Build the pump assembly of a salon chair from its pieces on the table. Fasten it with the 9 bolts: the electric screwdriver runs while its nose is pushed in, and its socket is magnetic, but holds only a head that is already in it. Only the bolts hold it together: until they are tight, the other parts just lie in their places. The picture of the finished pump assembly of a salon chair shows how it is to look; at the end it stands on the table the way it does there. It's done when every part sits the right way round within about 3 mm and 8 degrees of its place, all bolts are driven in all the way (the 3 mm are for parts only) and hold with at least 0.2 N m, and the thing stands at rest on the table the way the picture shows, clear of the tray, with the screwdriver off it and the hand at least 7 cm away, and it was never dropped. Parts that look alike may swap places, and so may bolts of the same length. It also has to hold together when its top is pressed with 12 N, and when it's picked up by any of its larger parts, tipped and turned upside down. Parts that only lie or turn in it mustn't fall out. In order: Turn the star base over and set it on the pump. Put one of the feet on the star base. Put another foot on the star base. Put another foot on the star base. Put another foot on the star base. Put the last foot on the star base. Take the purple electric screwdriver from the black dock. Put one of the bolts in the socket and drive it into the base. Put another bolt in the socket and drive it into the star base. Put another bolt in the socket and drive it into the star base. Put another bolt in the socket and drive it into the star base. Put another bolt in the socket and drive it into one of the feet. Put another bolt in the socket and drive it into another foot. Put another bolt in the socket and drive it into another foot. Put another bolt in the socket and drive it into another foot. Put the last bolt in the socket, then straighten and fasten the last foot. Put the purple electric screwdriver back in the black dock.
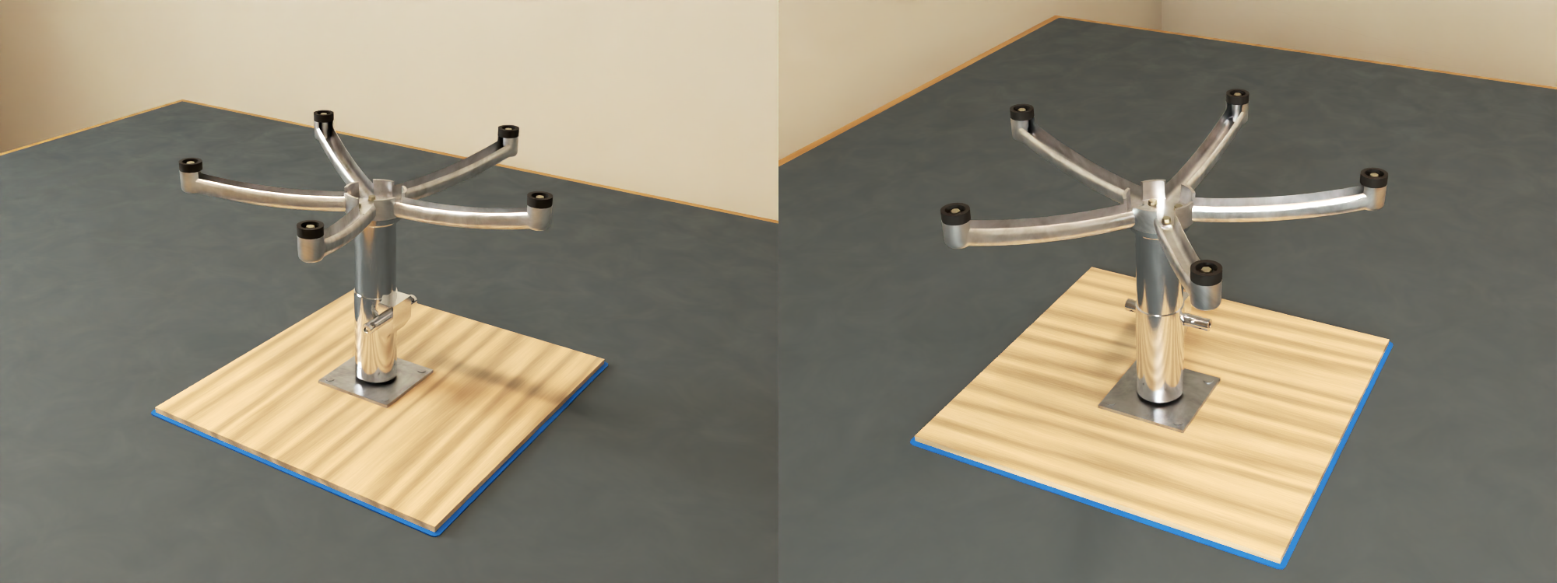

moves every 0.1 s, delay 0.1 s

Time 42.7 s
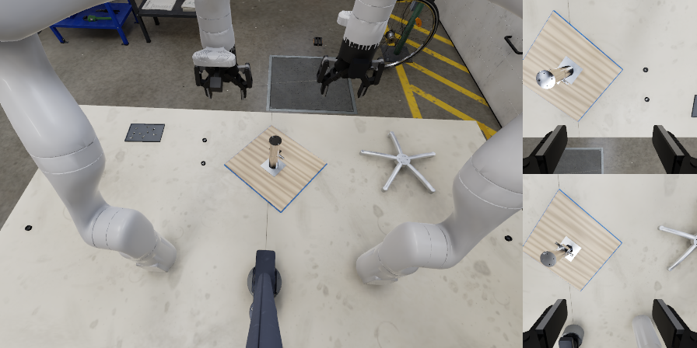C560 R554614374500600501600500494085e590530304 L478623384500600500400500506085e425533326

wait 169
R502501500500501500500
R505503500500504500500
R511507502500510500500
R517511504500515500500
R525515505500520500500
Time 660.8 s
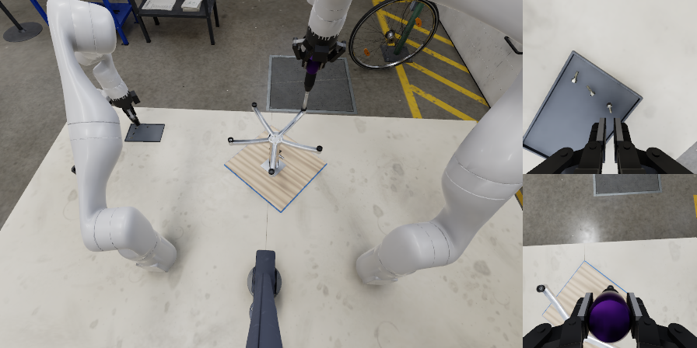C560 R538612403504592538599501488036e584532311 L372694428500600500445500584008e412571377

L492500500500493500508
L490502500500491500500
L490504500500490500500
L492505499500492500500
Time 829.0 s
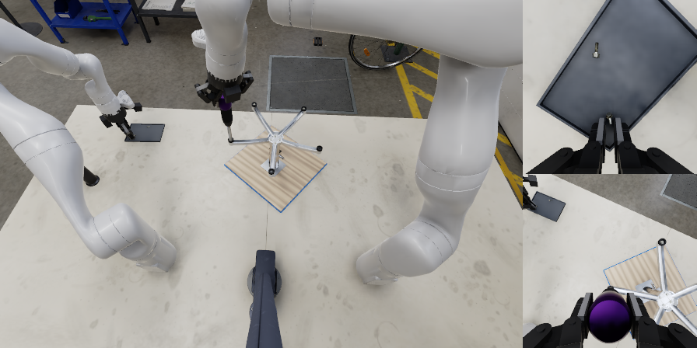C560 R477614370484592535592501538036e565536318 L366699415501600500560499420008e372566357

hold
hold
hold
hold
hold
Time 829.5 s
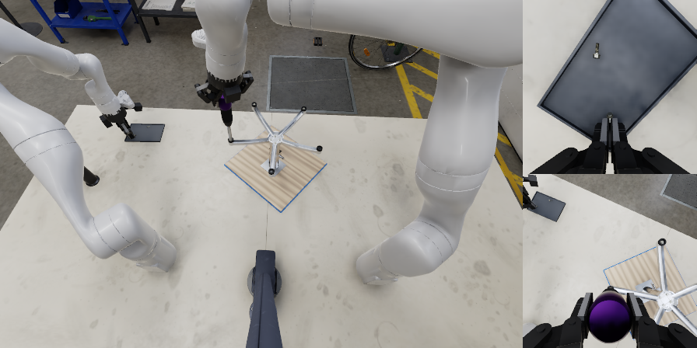C560 R477614370484592535592501538036e565536318 L366699415501600500560499420002e372566357

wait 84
L500503498
hold
hold
hold
hold
hold
hold
hold
hold
hold
hold
hold
hold
hold
R500506501 L500502498
R500505501 L501499498
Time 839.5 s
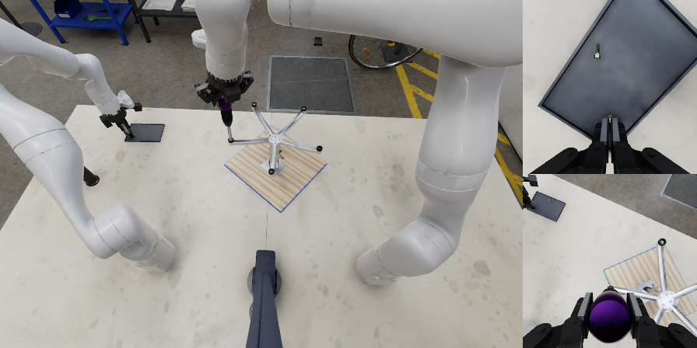C560 R477614370484592535592501538036e565536318 L366699415501600500560500420002e372566357

R500501500 L506494497499502498500
R500497500 L514487496499504494500
R498492504499501499500 L522481494499506490500
R495488509498501499500 L531479491498509485500
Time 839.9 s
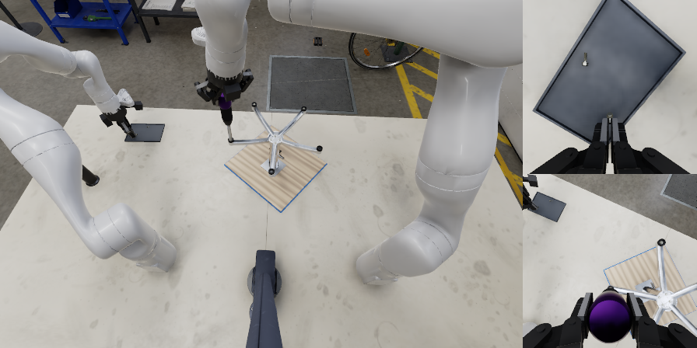C560 R477613370484592535592501538036e565536318 L370696413506600499557496418002e371565355

R488482518498502500500 L539478489498511482500
R480481525 L543477488498512479500
R474489527500501500500 L545476488499512478500
R473494526502501500500 L545476488499512477500
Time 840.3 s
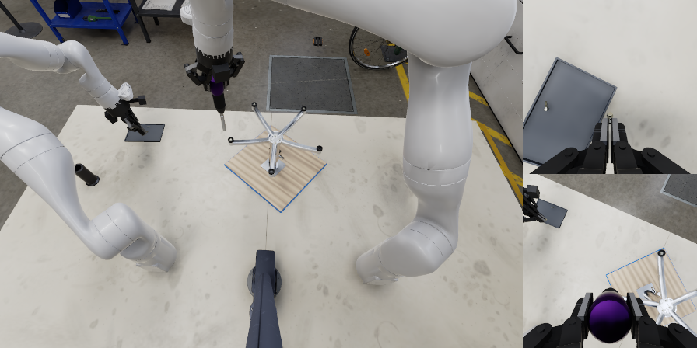C560 R471607379486594532593502536036e557541324 L387686409531595494539481410002e364565349

R476497519503500501500 L546476488500512477500
R483499512503499501500 L545476487501512477500
R491498506 L545476487503511477500
R496498502 L545476487504511476500
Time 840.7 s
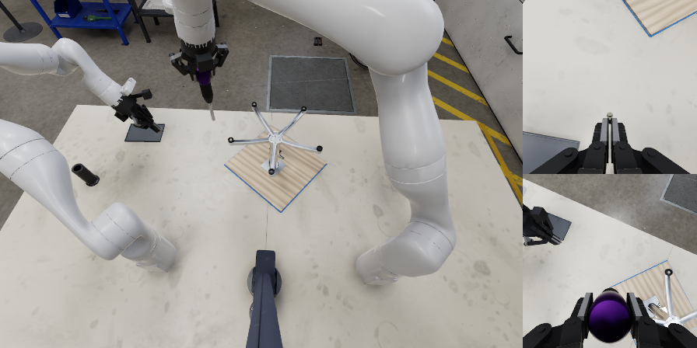C560 R463606387486593535593501536036e546548330 L406676403558581486515473405002e355570346

L545476487504510476500
L545476487504509477500
L546477487505508477500
L546478488506507477500
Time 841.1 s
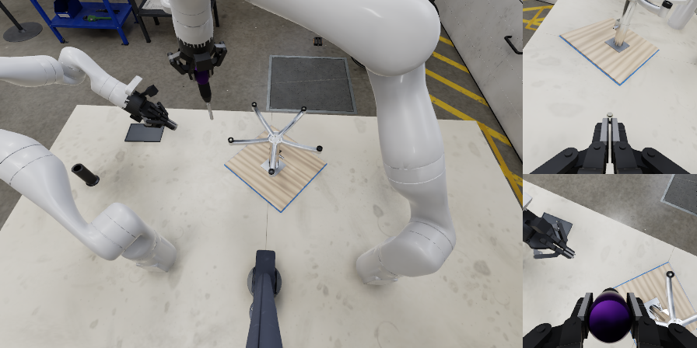C560 R462606387485592535593501536036e545549330 L425666397579559481493478403002e346580345

L546479487506506477500
L545480487506505479500
L541483488505503481500
L537486490505502484500
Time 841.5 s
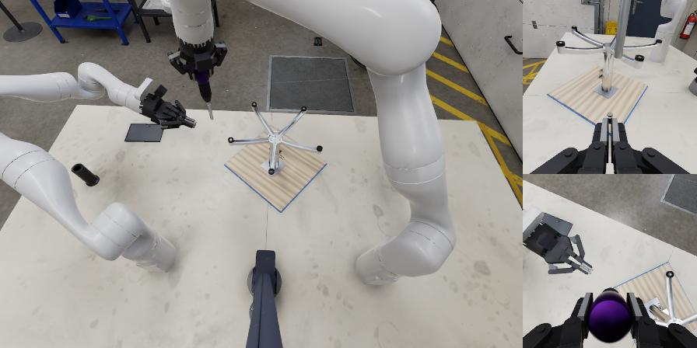C560 R462606387485592535593501536036e545549330 L445657392591534477479491403002e340593346

L529491493504501489500
L520494495502501493500
L511497497
hold
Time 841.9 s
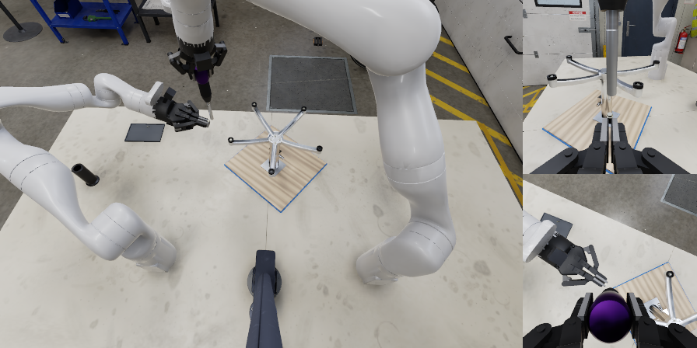C560 R462606387485592535593501536036e545549330 L456653389595521476476499403002e337603349

hold
hold
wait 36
L502499499
L503498499
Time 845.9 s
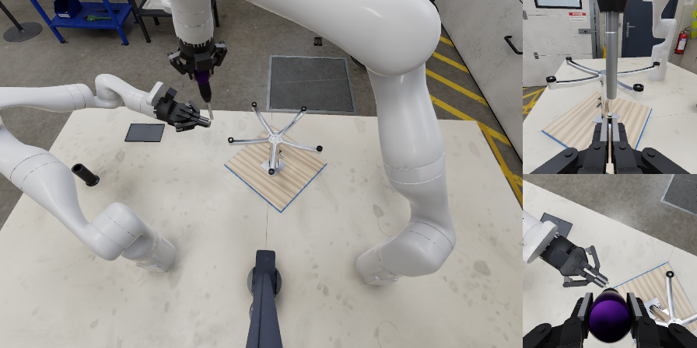C560 R462606387485592535593501536036e545549330 L456653388595521476476498403002e337604350

L505496498
L505495498
L505495498
L503496499
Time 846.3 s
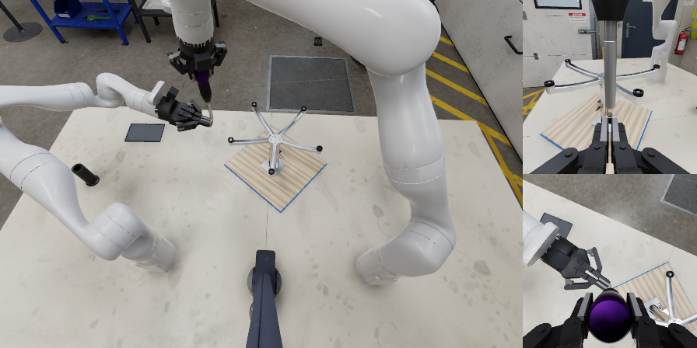C560 R462606387485592535593501536036e545549330 L458652388595521476476498403002e338603350

L502496499
L501495499
L500495500
L499497501
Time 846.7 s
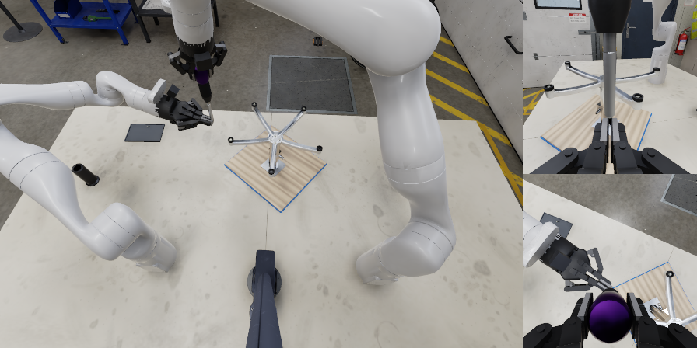C560 R462606387485593535593501536036e545549330 L459650387595521476476498403002e338601349

L499499501500500499500
R500501500500499500500 L499499499
L500499498
L501499498
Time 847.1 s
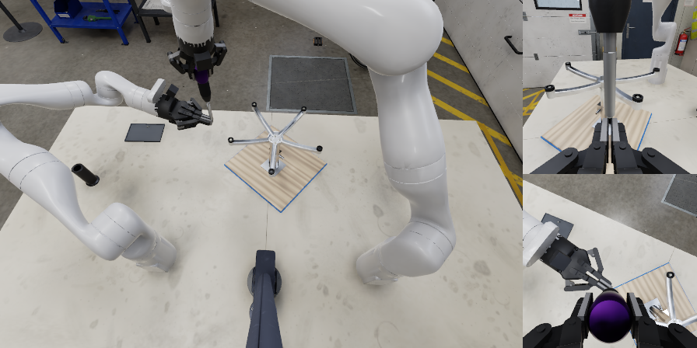C560 R462605386484592535593501537036e546548330 L459650387595520477476498403002e338601349

L502499499
L502499501
L502499502
L500499502
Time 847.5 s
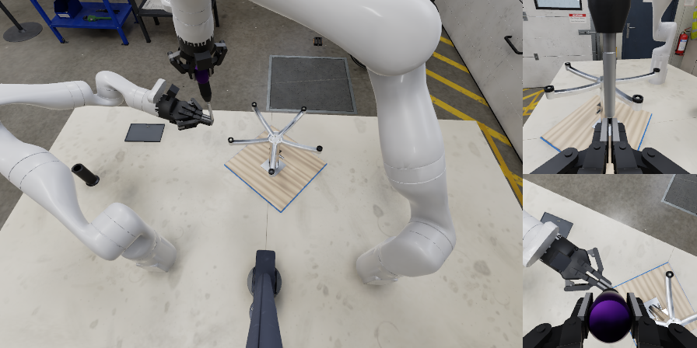C560 R462605387485593535593501537036e545549330 L459650387595521477476499403002e338601349

L498499501
L497499499
L498499498
L500499497
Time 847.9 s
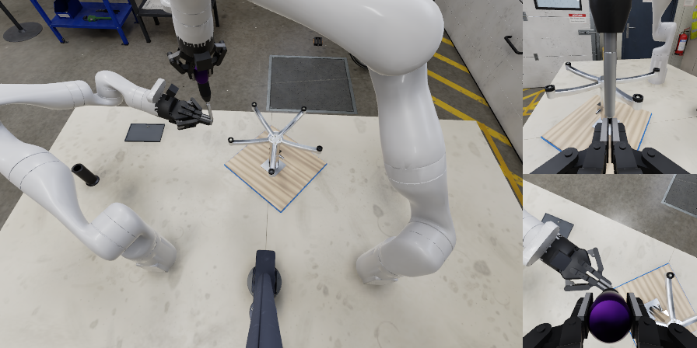C560 R462606386484592535593501537036e546548330 L459650387595520476476499403002e338601349

L501499497
hold
hold
hold
hold
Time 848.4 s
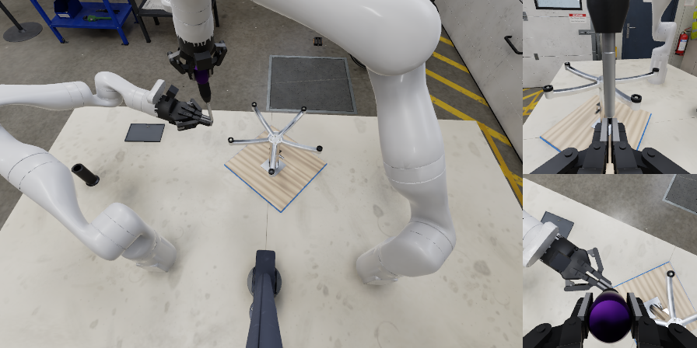C560 R462606386485593534593502537036e545549330 L459650387595521477476499403002e338601349

hold
hold
hold
hold
R500501501
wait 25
L500498500
L501497501
L502496502
L502495502
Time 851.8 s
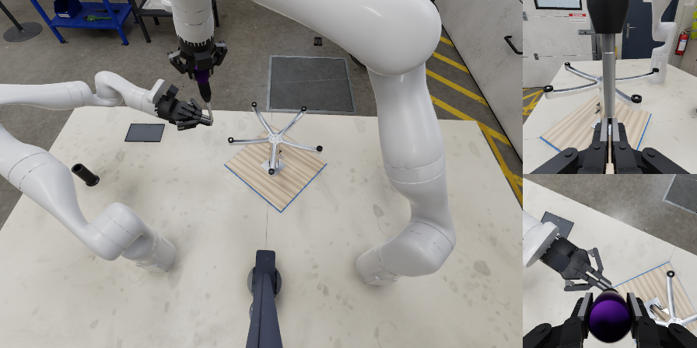C560 R462605386485593534593502537036e545549330 L459649387595521477476498403002e338601349

L501495501500500499500
L501495500500500498500
L501496499499500496500
L501497499498500492500
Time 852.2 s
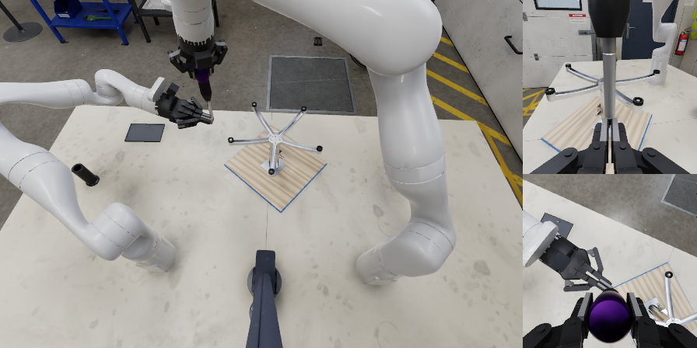C560 R462605387485592535593501537036e545549330 L460648387595520477476499403002e338600349

L502499499498500488500
L502499499498500487500
L502499500497500489500
L502499500498500493500
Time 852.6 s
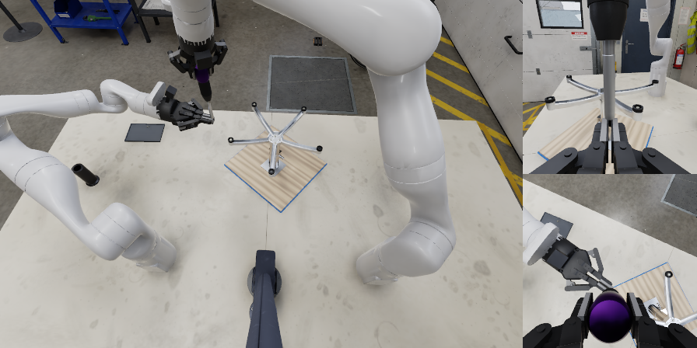C560 R462605386485593535593501537036e545548330 L460648387597506476476499403002e335613350

hold
L500501499500500498500
L500502500
L500502500
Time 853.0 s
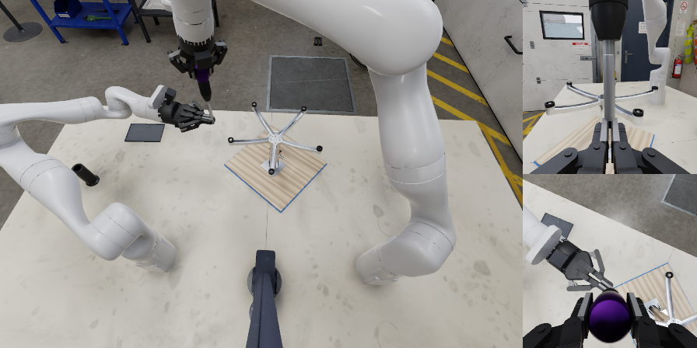C560 R462605387485592535593501537036e546548330 L461649387597500476476499403002e335619351

hold
hold
hold
hold
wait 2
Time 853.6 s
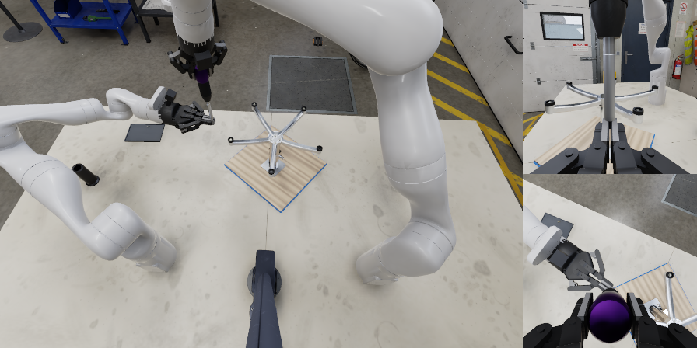C560 R462605387485592535593501537036e546548330 L461649387597500476476499403001e335619351

hold
hold
hold
hold
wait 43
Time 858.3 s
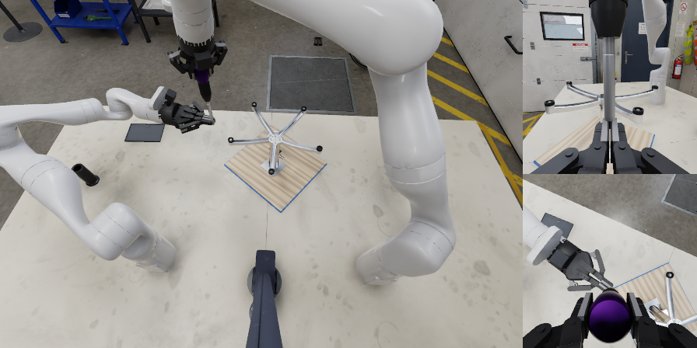C560 R462605387485592535593501537036e546548330 L461649387597500476476499403001e335619351

hold
hold
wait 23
L500499500500500500514
L500499500500500500509
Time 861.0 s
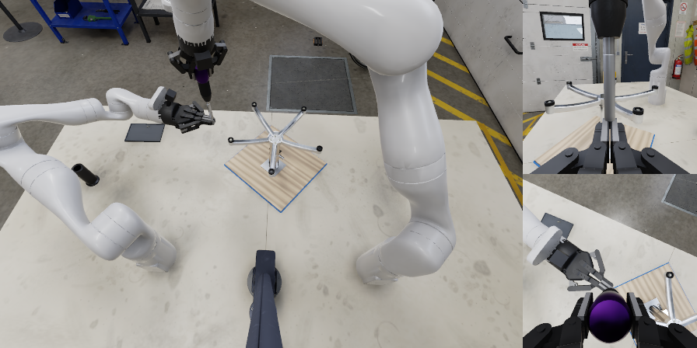C560 R462605387485592535593501537036e546548330 L461649387597500476476499403001e335619351

hold
hold
hold
hold
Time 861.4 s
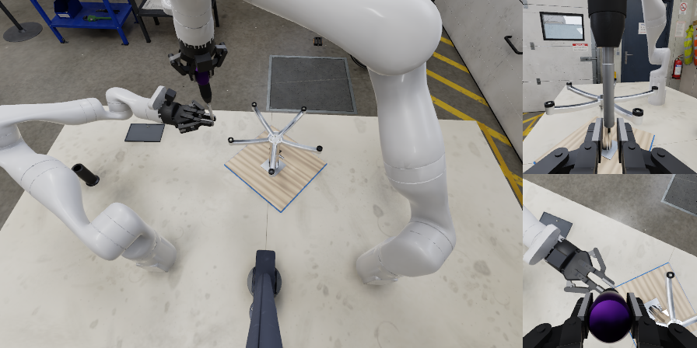C560 R462606387485592535593501537036e546549330 L461649387597500476476499403015e335619351

hold
L498502501
L495503501499500500500
R500497499 L491504502496499502500
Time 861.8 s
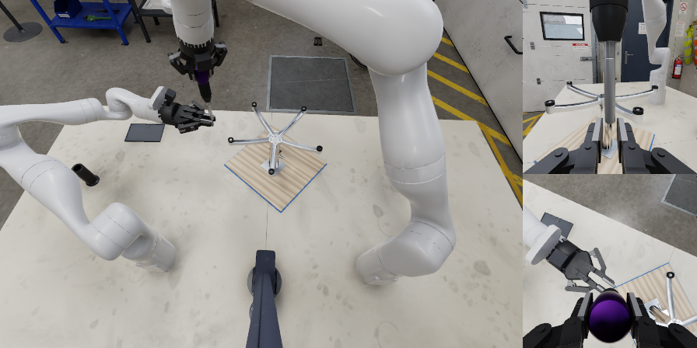C560 R462606387485592535593501537036e546548330 L460649387597500476476499403015e335619351

R501494498 L488505504493499504500
R502490492501499499500 L485507506488499508500
R504487484502498498500 L484509506483499511500
R508485474503496498500 L484509508479498513500
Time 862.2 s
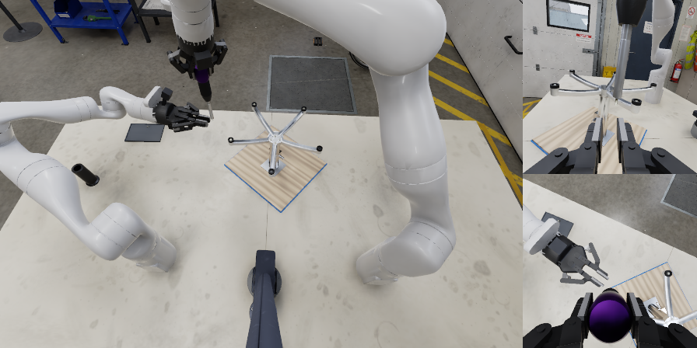C560 R463603384485592536592500538036e546548329 L454652389597505477478483404015e334615350

R515485467504495497500 L484509508476498515500
R522487461504496497500 L484509509475496516500
R528490458503496497500 L484510509475495516500
R534493460502497498500 L482511510475494516500
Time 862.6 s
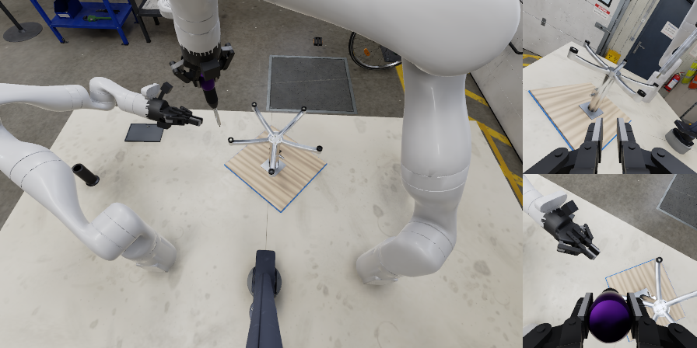C560 R470598369487591540590494544036e554540319 L447656392596519478491447416015e339600351

R538494462 L481510510475493516500
R539497464500499499500 L480511510475492516500
R540500466499500499500 L479511511476491516500
R541505470498501500500 L479511511477490515500
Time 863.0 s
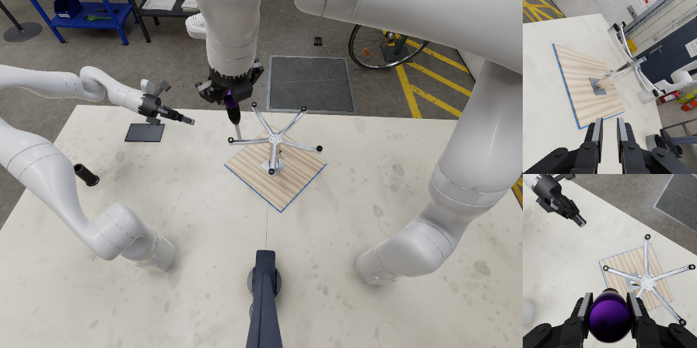C560 R485597353486590542588492546036e571531304 L438661397592533479515420442015e347588353

R542509474496502501500 L479511511477489515504
R538513479496502502500 L479512511477488515500
R533515485495502503500 L478512512477487516500
R523514491496502503500 L477512512478486516496
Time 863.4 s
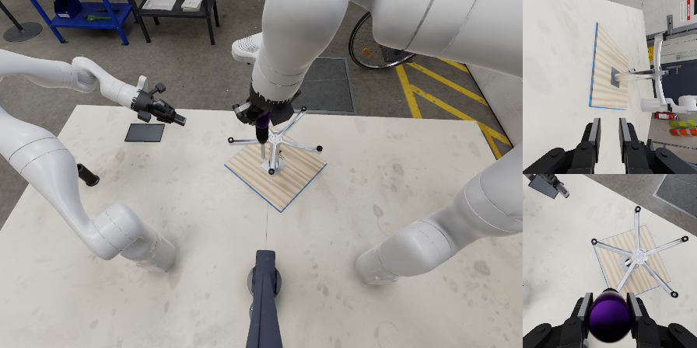C560 R502602342485591538590497544036e586527284 L429666401586547480542412476019e355580355

R515510497497502502500 L478512512479486515500
R507505499498502501500 L478512512479485515500
R503501500 L478512512479484515500
L477511512481482515500
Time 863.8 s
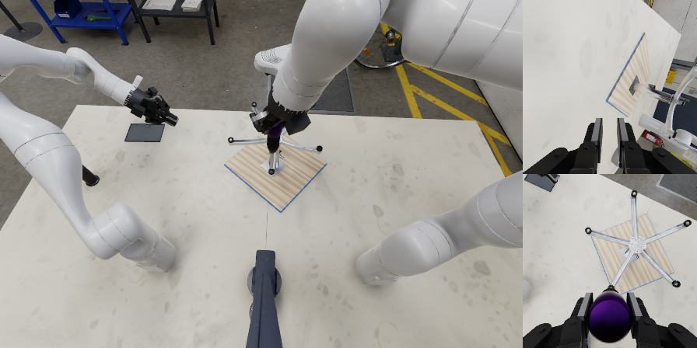C560 R508606341483592535591501541036e590527274 L419671406578559481562423515016e363576359

L477512512481481515500
L476512512482481515500
L477512512483481514504
L477512512483479514500
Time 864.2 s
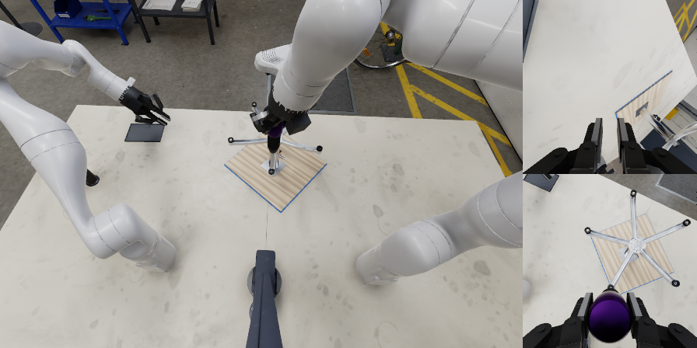C560 R508606341483592535591501541036e590527274 L409675411569571484567447553016e370573363

L478512511484479514500
L479512511485479514500
L480511510486478514500
L481511509487478513500
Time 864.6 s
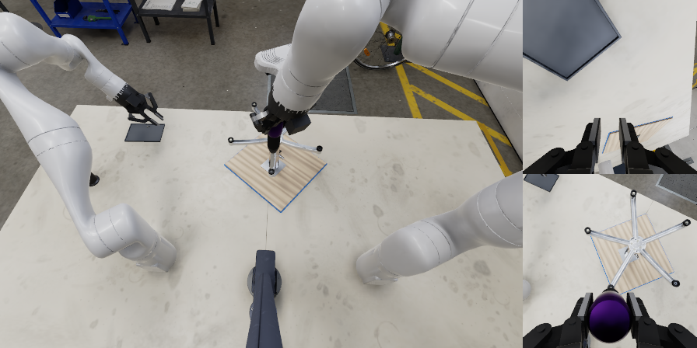C560 R508606341483592535591501541036e590527274 L400680416558581487553476582020e376572366

L481510509488478513500
L482511509488477512503
L484510510489476512500
L483511508490476512500
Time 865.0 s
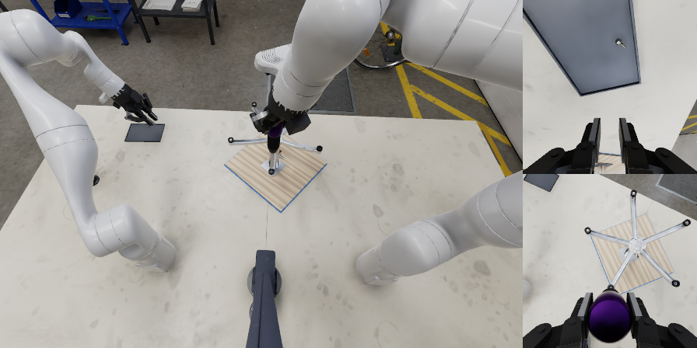C560 R508606341483592535591501541036e590527274 L393684420546588489523499597020e383572370

L485510508491476512494
L485509508492475512500
L486508508493475512500
L486509506493474512500
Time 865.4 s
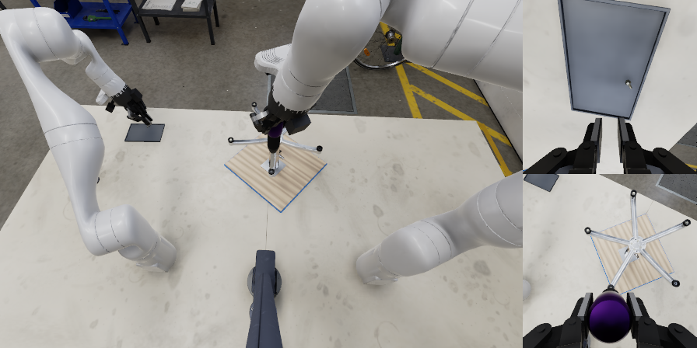C560 R508606341483592535591501541036e590527274 L387688424534594492485513598017e390572373

L488508505494474511500
L490508505495474511500
L491507505497474511500
L492506504497475510500
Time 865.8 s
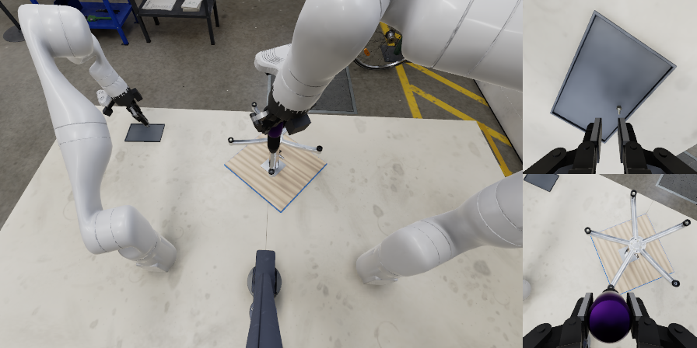C560 R508606341483592535591501541036e590527274 L382692427520598495446515583017e399572375

L492505504498475510500
L495506503499475510500
L497506502500476509500
L496504501500478508500
